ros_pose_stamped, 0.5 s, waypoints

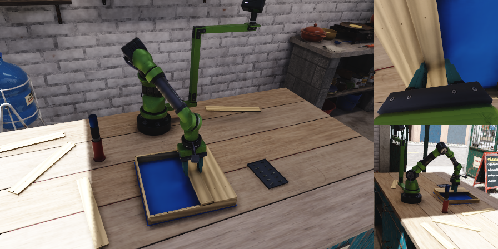R 412 25 57, 1 9 -100, -10 -99 -9, 44. Camera 1088 -319 751, -76 35 -55, 39 92 5
pose: {position: {x: 0.4124, y: 0.0247, z: 0.0567}, orientation: {x: -0.998, y: 0.048, z: -0.003, w: 0.045}}
gripper: {position: 0.0445}

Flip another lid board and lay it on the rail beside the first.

pose: {position: {x: 0.4126, y: 0.0274, z: 0.0542}, orientation: {x: -0.998, y: 0.048, z: -0.003, w: 0.045}}
gripper: {position: 0.0345}
